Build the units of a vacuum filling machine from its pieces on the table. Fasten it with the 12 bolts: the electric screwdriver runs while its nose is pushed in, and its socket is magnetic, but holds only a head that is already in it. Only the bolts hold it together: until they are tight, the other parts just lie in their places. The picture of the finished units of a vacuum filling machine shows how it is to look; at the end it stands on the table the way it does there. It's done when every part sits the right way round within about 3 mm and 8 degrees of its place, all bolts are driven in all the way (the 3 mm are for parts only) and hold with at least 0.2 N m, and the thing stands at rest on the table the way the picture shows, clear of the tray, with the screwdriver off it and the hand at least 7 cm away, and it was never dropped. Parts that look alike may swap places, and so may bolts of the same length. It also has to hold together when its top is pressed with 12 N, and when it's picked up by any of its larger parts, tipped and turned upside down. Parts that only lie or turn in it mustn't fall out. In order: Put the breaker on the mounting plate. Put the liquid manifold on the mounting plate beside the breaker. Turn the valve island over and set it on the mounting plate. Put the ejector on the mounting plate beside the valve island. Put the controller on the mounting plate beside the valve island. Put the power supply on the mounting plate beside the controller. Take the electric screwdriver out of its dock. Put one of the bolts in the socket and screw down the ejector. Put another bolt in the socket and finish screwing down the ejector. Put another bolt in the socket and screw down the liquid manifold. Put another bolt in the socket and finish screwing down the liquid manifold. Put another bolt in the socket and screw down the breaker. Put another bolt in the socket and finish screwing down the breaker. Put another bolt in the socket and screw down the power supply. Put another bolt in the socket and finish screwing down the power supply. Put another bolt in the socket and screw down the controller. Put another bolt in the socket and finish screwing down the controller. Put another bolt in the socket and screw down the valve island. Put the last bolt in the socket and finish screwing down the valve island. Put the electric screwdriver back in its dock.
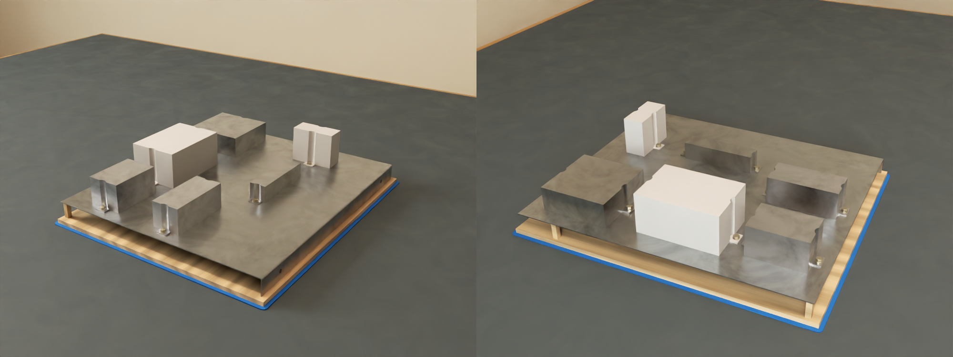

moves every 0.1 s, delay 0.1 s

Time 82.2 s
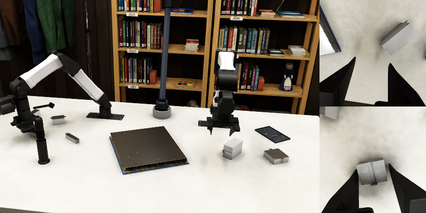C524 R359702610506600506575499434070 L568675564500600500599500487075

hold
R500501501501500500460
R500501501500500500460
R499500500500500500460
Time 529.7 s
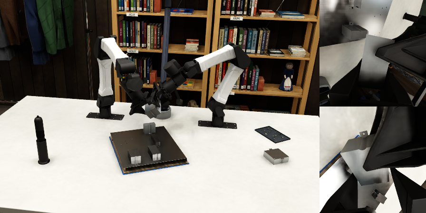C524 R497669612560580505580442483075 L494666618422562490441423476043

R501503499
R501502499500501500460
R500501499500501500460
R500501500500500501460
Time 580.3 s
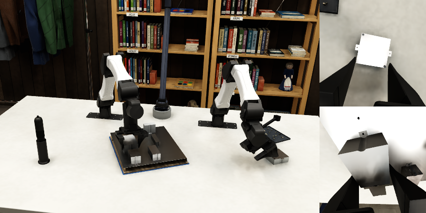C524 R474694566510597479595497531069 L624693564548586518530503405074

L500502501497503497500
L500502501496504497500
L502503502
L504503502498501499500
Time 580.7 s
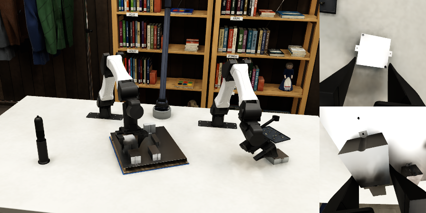C524 R474694566510597479595497531069 L625694564551585512527498404074

L503503501
L503503501
L503502500
L502501499
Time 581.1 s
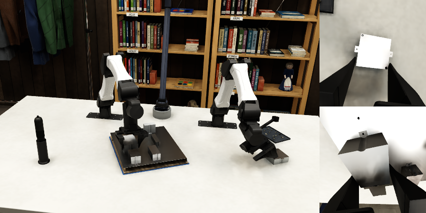C524 R474694566510597479595497531069 L626695565551585511527497404074

L501500498
L501500498
L502500499
L502501499
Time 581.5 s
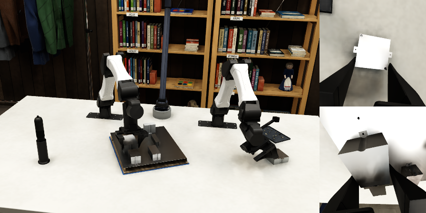C524 R474694566510597479595497531069 L626696564551585511527497404074

L502503500
L502503500
L503504500501500500500
L503504500502499500500
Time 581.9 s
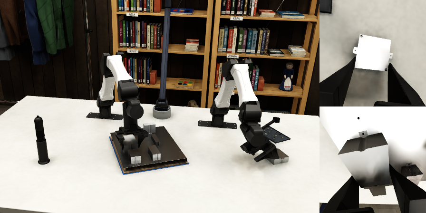C524 R474694566510597479595497531069 L626696564551585512527497404074

L503505501502499501500
L502505501501499501500
L503506501501498501500
L503506502502498501500
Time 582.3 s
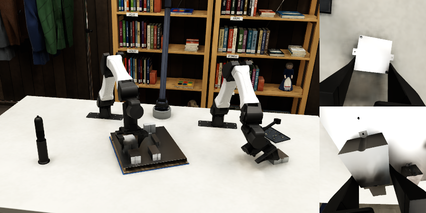C524 R473694566510597479595497531069 L627698565551585514528499404074

L503507502502498501500
L503506502502499501500
L503506502502499501500
L502505502502499501500
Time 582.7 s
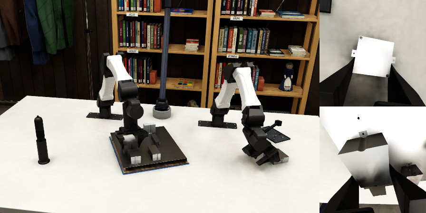C524 R474694566510597479595497531069 L629700565549585517530502405074

L501504501
hold
hold
hold
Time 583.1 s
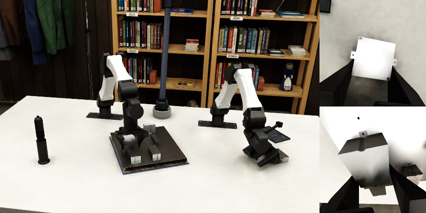C524 R474694566510597479595497531069 L629701566549585518531503405074

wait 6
L500501501501499500460
L500501500501499500460
L500501500500500500460
L500501500500500500490
L500501501500500500490
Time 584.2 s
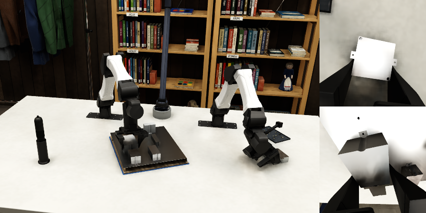C524 R474694566510597479595497531069 L629701566549585519531503405074

L500501501500500500490
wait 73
L501499501
R500497501 L503495501501500498500
R500493503 L505489502502500496500
R499488504 L505480503
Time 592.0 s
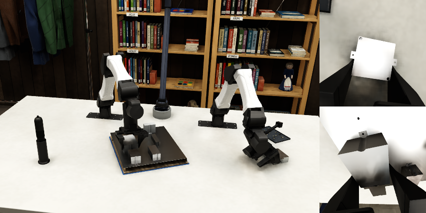C524 R474694566509597479595497531069 L629701566549585519531503405074

R498484505500500500500 L503475502500501497500
R498480505 L493477496493501499500
R498477505 L483483489487500502500
R497470505 L475488485483500504500
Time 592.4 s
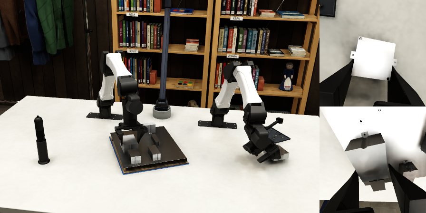C524 R473688568510597479595497531069 L627695565547587514531499405074

R493465506501502499500 L471491483482500506500
R481467509502506496500 L470491483482500507500
R470473511503511492500 L469491482482500508500
R465478512503513489500 L468490482482501509500
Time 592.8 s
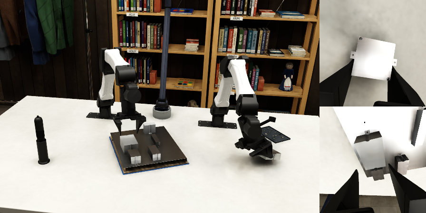C524 R468676570512597480596494526069 L614694558536593493532481407074

R468481512502513486506 L467490483481501509500
R476481511501512484500 L466489482482502510500
R484481511499510482500 L464488481482502511500
R492480509498508482500 L462486480482503512500
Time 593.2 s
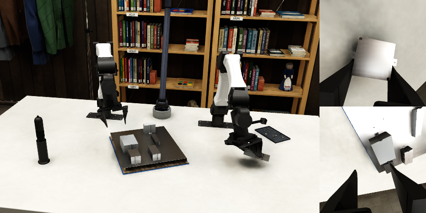C524 R457669574526594480596476510075 L600692552520594472535467412074

R497479508496506481500 L461485480482504513500
R502477507495505481500 L460483480482505513500
R506476507494503481500 L459481480483505514500
R510475506493501481500 L457479481483506515500
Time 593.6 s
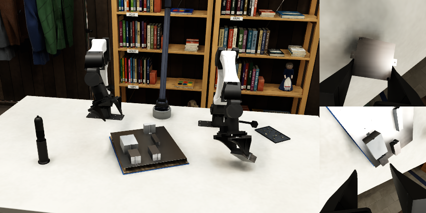C524 R456661577546585473589454505075 L585688547501589454538457418074

R514474505492499481500 L456478482483507515500
R517473505491496481500 L455477483483508515500
R520472505491494482500 L454474484484508516500
R524473505491492484500 L453471486484509517500
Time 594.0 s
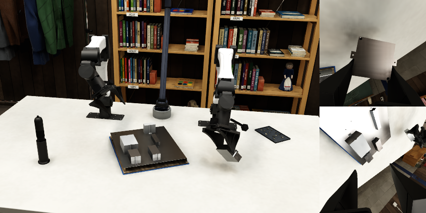C524 R462651579566568466574434513075 L568683543479579442540453422074

R528474504491490486500 L452469488485510517500
R534478502491488488500 L451468489485511517500
R536483500492488490500 L450468490485512517500
R532491498494491493500 L450467493485513517500
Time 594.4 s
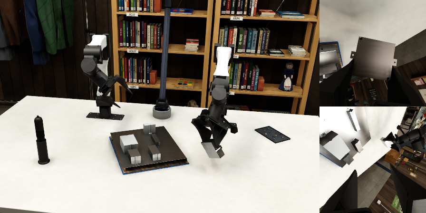C524 R473642581580551470559425530075 L551676542456565437541452422074

R525499496 L450466497486513517500
R517503496499498499500 L450465500487514517500
R509504497 L450463503487515517500
R504503499 L451462506487516516500
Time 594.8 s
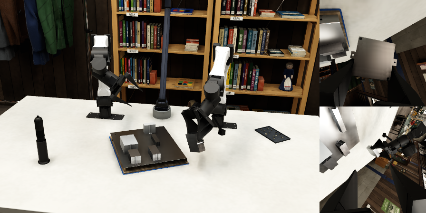C524 R481642579584546473554424537075 L533669544435548441538453420074

L453461508487516516500
L454462510487516516500
L456463514488517516500
L458462518488518515500
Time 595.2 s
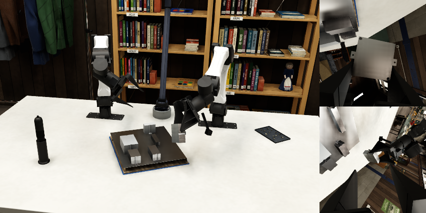C524 R482642579584546473553424537075 L517661549418531452531454417074

L460462521489518515500
L463463523489518515500
L465465525489519514500
L466466528489519513500
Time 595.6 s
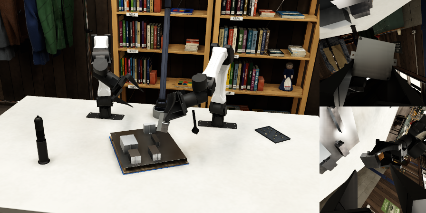C524 R482642579584546473553424537075 L504653558406516470520454413074

L468468530489519512500
L470470532490519512500
L473472531490518511500
L479475527490516510500
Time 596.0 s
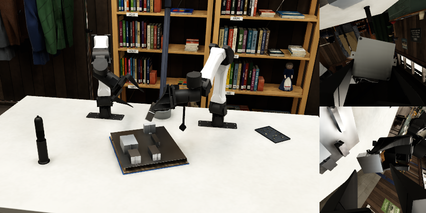C524 R482642579584546473553424537075 L492647570400504492505452412074

L484478521491512508500
L489481514492508507500
L493483507492505506500
hold
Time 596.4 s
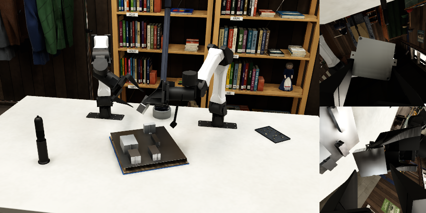C524 R482642579584546473553424537075 L487644577400498507495451413074

hold
hold
hold
hold
hold
hold
hold
hold
hold
hold
hold
hold
hold
hold
hold
hold
hold
hold
hold
hold
hold
hold
hold
hold
hold
hold
hold
hold
hold
hold
hold
hold
hold
hold
hold
hold
hold
hold
R500500499
hold
hold
hold
hold
hold
hold
hold
hold
hold
hold
hold
hold
hold
hold
hold
hold
hold
hold
hold
hold
hold
hold
hold
hold
hold
hold
hold
hold
L499486499
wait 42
R501503500
R502506502499501499500
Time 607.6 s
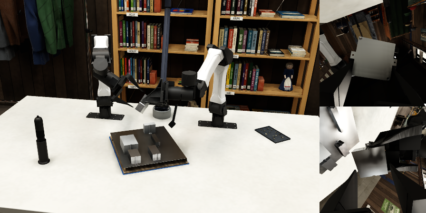C524 R482642579584546473553424537075 L486644578400498508494450414074

R501506502499502498500
hold
R501501500
hold
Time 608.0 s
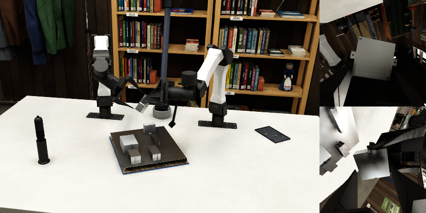C524 R482644580585545471553423536075 L486644578400498508494450414074

hold
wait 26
R501499500500501502500
R502499500501502504500
R502499500501503505500
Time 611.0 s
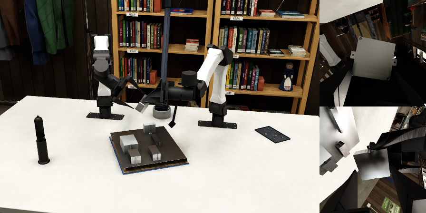C524 R483644580583547471555424536075 L486644578400498508494450414074

R503500499501503505500
R503501499
R504502498500501502500
R503503498
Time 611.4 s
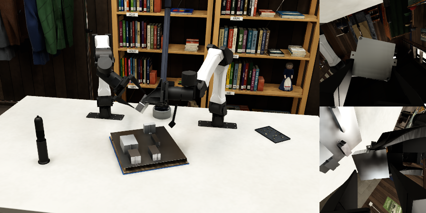C524 R484644580581550469559427534075 L486644578400498508494450414074

R502503498
R500502498
R499502498
R499502498
